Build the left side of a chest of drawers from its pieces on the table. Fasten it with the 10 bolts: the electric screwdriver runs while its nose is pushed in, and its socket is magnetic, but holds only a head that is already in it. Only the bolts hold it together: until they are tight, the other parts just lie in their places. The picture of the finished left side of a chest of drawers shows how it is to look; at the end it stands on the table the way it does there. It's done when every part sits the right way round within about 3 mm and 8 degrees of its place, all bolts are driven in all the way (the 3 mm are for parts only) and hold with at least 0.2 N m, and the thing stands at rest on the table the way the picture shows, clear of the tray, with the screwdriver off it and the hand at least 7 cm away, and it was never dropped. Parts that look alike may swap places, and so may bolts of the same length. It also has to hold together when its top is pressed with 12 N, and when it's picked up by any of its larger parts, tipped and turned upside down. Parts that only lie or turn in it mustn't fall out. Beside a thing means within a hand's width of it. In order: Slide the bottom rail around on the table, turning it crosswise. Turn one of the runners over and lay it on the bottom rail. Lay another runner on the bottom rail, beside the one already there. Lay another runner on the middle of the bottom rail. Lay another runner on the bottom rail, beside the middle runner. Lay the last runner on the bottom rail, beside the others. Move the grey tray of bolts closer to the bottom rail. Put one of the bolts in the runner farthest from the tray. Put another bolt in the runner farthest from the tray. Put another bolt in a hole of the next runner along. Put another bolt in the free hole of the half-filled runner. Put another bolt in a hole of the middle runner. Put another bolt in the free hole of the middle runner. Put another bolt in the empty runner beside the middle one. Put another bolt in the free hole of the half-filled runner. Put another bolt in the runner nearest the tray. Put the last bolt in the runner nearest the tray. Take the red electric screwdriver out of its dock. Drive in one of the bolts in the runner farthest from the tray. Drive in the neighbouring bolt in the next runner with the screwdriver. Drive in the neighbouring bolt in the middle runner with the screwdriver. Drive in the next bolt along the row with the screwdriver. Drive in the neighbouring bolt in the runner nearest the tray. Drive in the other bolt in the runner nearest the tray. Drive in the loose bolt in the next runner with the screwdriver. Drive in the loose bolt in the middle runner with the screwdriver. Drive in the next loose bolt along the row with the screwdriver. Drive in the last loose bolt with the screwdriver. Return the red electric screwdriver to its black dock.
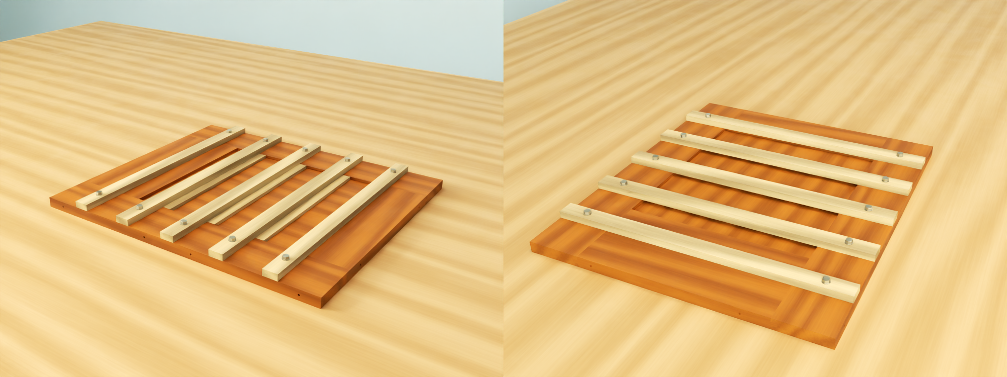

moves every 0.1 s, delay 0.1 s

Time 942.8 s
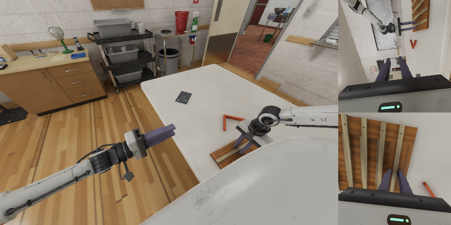C545 R590646324499600499456501590027e627532277 L501597319588502547498600499030e389576239 E472546

R495482509500497500540
R489484520500494500540
R482488530500491500540
R478491536499489500540
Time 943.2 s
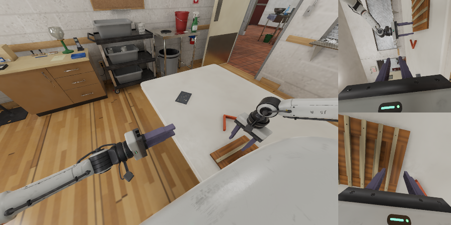C545 R586639330499600499450501587068e627533278 L501597319588502547498600499030e389576239 E472546

R477493539500488500540
R476493541500488500520
R476493541500487500500
R476493542501487500500
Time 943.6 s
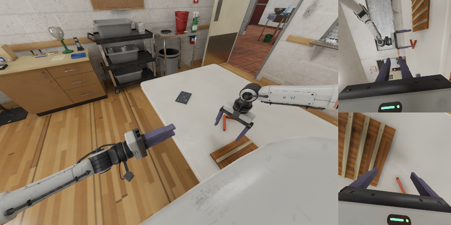C545 R576636347500600498435501576121e621540291 L501597319588502547498600499030e389576239 E472546

R476493542501488500500
R476493541501488500500
R476492541501487500500e473508531
R476492541501487500500
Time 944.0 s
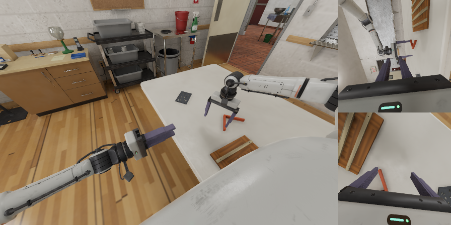C545 R565633365500600498422501562121e612546305 L501597319588502547498600499030e389576239 E472546

R477492541501488500500
R478494539500489500500
R480495535501489500500
R485496525501492500500
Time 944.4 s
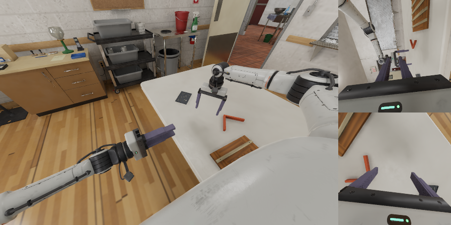C545 R554630384500600497411501545121e594550321 L501597319588502547498600499030e389576238 E472546

R491497516501496500500
R497499508501498500500
hold
hold
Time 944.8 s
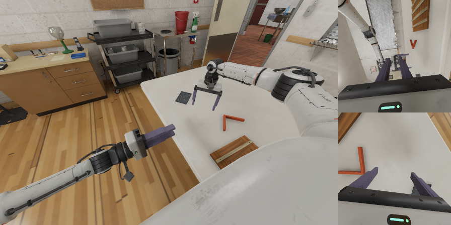C545 R551629388500600498409501541121e589551323 L501597319588502547498600499030e389576239 E472546

hold
hold
R500500500
B503500500
B513500500
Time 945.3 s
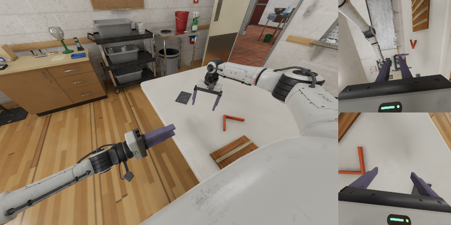C545 R551629388500600498409501541121e590551323 L501597319588502547498600499030e389576239 E472546

B526500499
R500502501 B539500498
L500501502 B549500498
B557500498
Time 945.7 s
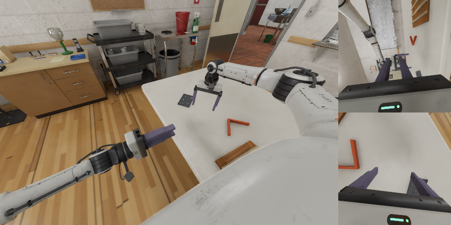C545 R552629388500600498409500541121e591551321 L501597319588502547498600499030e391576236 E472546

B561500498
B561500498
B558500499
B552500499
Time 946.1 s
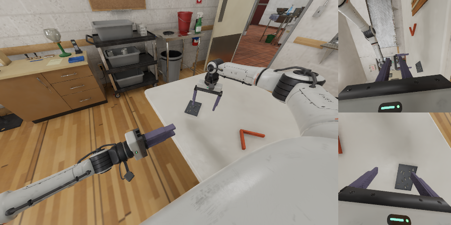C546 R552629388500600498409501541121e590551323 L501597319588502547498600499030e390576239 E472546

B543500498
R501499499 B532500498
B519500499
R499499500 L500499498
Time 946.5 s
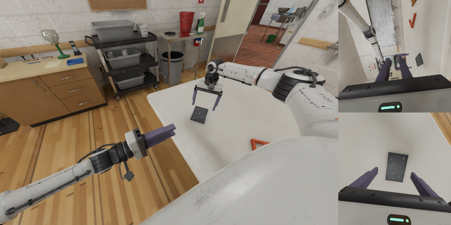C546 R552629388500600498409501541121e591551322 L501597319588502547499600499030e390576237 E472546

hold
hold
hold
hold
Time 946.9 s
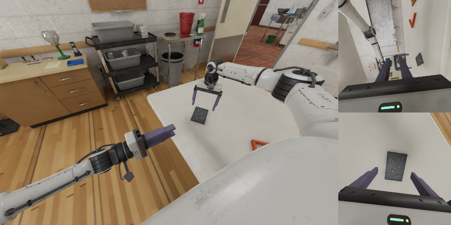C545 R551629388500600498409501541121e589551323 L501597319588502547498600499030e389576239 E472546

hold
hold
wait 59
R500505500
R500511501
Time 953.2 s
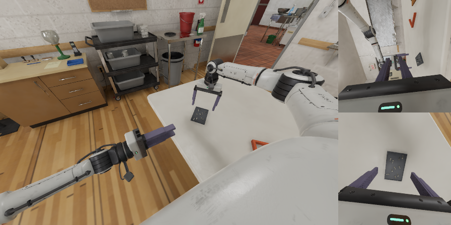C545 R551629388500600498409501541121e590551323 L501597319588502547498600499030e389576239 E472546

R499520502
R499528502
R500530502
R499527502
